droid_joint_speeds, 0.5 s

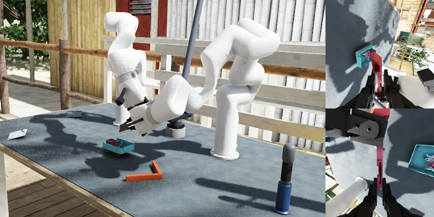R joints 41 3 8 126 36 40 15, 354 98 187, -12 45 -88, 12 -88 -46, 9. L joints 106 -26 -103 136 48 56 -28, 447 138 175, -13 -89 -44, 12 -46 88, 17. Camera 1287 1016 518, -74 -64 -22, -66 75 4

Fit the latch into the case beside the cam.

[0.00, 0.00, 0.00, 0.00, 0.00, 0.00, 0.00, 1.00, -0.18, 0.11, 0.05, -0.04, -0.04, 0.19, 0.01, 0.81]
